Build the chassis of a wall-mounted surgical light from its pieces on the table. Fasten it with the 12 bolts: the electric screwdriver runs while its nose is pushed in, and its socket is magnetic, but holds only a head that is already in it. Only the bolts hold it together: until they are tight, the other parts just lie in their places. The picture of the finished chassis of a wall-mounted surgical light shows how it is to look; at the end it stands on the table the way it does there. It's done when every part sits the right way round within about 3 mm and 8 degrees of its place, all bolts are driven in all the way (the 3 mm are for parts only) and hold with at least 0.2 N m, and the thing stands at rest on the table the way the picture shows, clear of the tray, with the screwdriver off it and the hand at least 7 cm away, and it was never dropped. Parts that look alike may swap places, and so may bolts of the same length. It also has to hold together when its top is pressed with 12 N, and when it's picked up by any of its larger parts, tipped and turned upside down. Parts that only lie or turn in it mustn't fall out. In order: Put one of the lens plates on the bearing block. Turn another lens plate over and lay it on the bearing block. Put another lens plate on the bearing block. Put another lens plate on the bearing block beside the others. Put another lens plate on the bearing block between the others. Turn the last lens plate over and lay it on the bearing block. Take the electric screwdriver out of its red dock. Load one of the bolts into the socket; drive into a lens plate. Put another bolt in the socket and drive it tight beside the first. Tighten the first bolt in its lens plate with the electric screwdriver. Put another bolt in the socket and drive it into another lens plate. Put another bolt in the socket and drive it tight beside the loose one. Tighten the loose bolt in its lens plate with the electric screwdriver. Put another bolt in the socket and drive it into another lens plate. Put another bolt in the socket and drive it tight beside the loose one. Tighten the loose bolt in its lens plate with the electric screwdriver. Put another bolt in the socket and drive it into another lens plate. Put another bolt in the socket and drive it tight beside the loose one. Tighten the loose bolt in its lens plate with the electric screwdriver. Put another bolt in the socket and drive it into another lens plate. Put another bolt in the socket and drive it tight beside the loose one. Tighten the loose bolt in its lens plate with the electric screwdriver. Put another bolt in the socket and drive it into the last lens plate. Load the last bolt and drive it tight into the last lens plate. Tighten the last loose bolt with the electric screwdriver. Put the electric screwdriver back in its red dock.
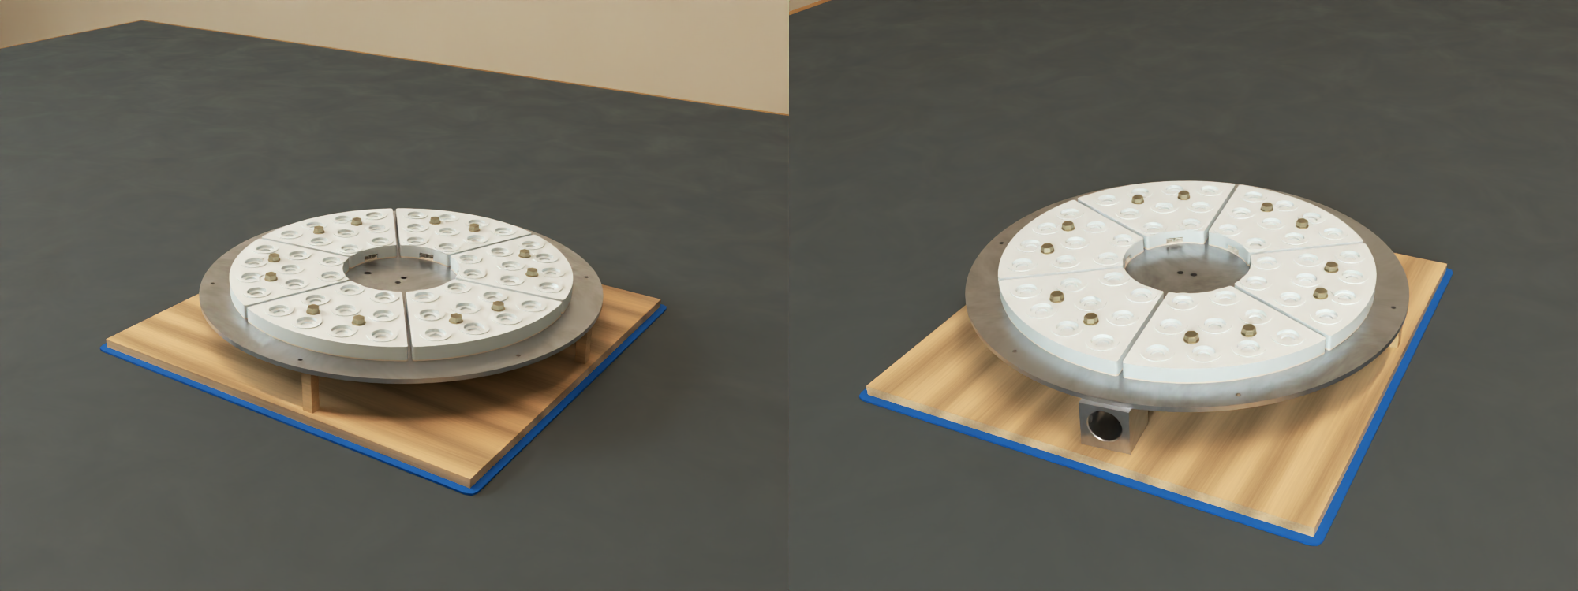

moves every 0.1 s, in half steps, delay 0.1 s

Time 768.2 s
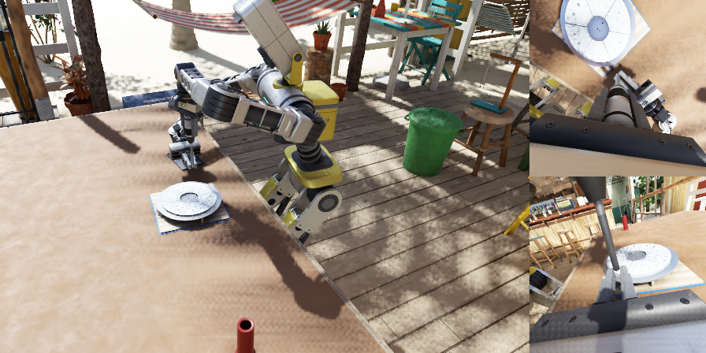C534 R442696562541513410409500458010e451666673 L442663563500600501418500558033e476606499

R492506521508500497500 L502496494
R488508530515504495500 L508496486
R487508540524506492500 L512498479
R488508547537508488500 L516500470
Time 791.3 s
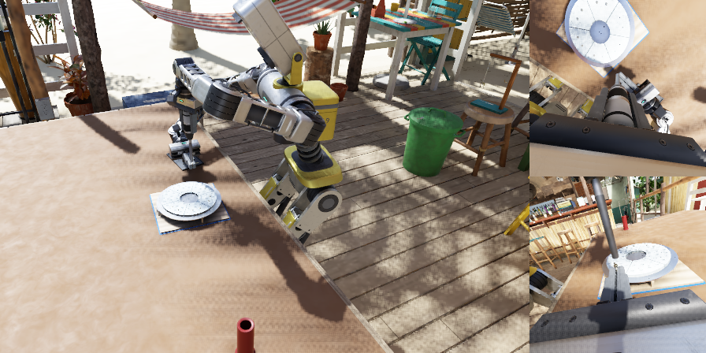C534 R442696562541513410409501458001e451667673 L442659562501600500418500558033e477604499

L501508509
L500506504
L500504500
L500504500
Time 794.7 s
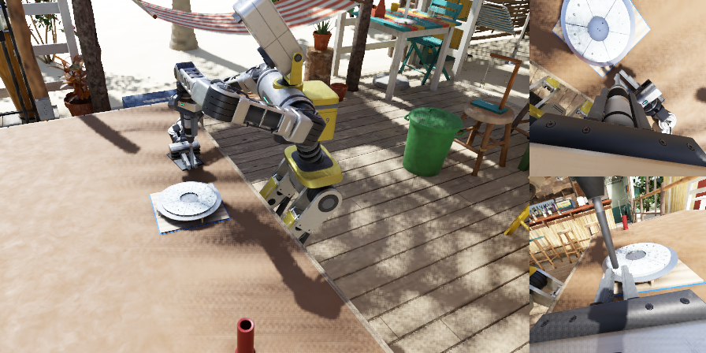C534 R442696562541513410409501458010e451667673 L442663563501600500418500558033e476606499

R500500500
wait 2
R499500502
R498502506
R495502513502500501500 L501498498
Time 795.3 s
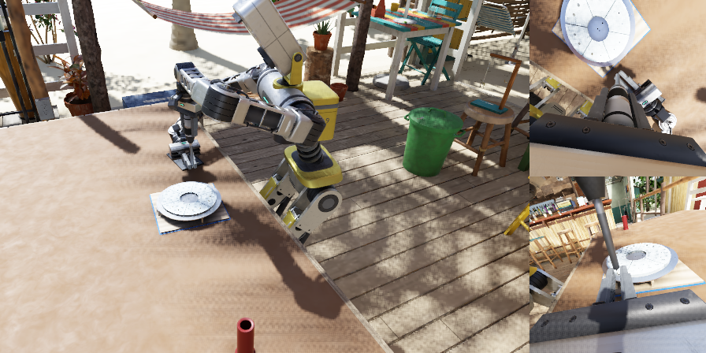C534 R442696563541513410409501458010e451667673 L442663563500600500418500558033e476606499

R492504521507502498500e499482513 L502498494
R491508529515504495500 L505498487
R490510537527506491500 L509498482
R489512545539510487500 L513500471e516494474
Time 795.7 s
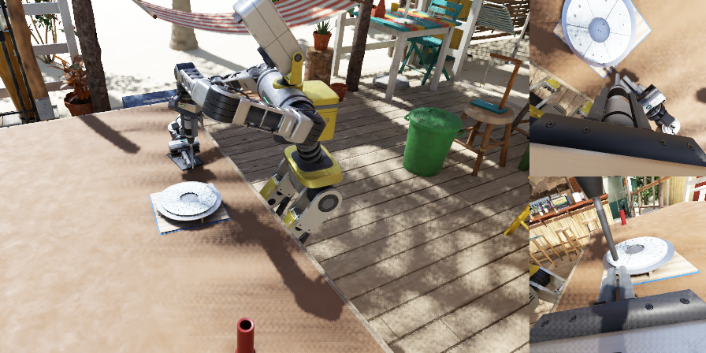C534 R440698569540522411408509461007e451661677 L443663561501600500418500558033e477606497

R488514553549514485500 L516506459
R488516560560518483500 L518510453
R489516562569526482500 L518514453
R489516567573532483500 L517516457
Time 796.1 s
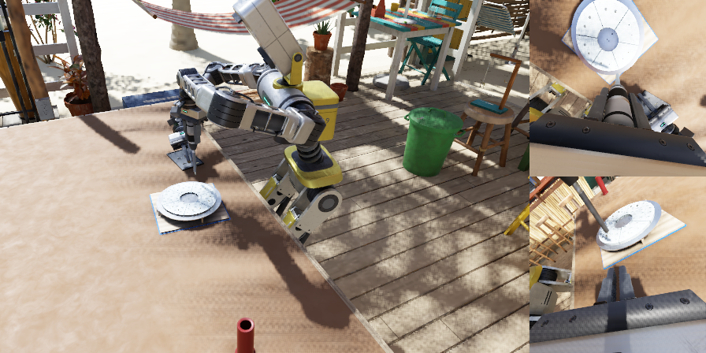C534 R437701581532555423407533485007e452646684 L447665551500600500418500558033e482606488

R489514568572538485500 L516518465
R488514570571544489500 L512518475
R488514570569548492500e496442494 L506514483
R489514568565550497500 L504510491e505500493
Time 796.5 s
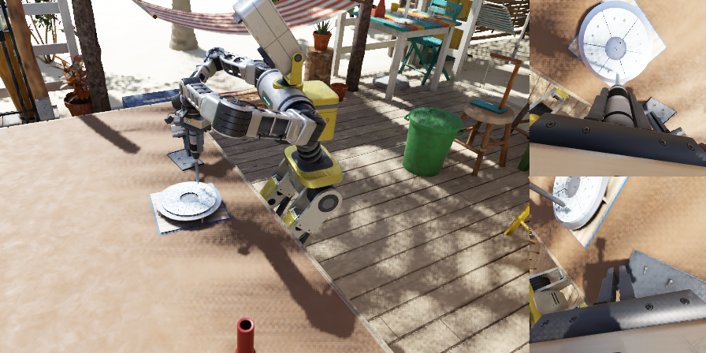C534 R435704597518587453413536534007e452632685 L449669545500600500418500558033e485609482

R489512567561548502500 L501506496
R490514560554544506500
R493516551545538507500
R496514539534530507500e486498482
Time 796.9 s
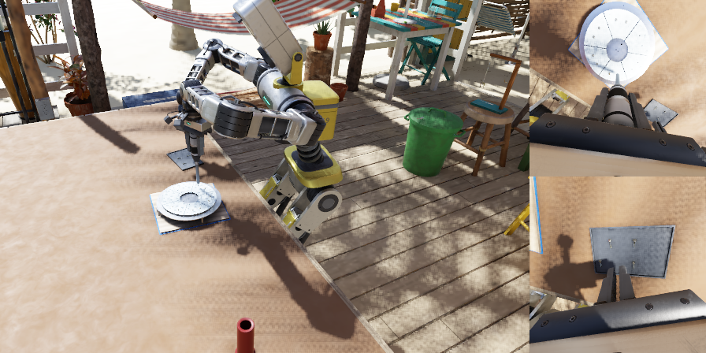C534 R432707610504599487430512571007e450625681 L449670545501600500418500558033e485609482

R496512528526522506500e489512489 L499498502
R497512518516514504500
R499510508508508501500 L500498500
R501508503
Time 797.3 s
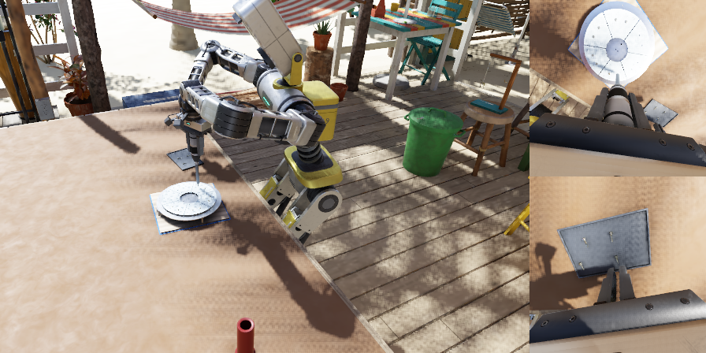C534 R432709614500600500439500579007e448627679 L449670545501600500418500558033e485609482

hold
hold
hold
hold
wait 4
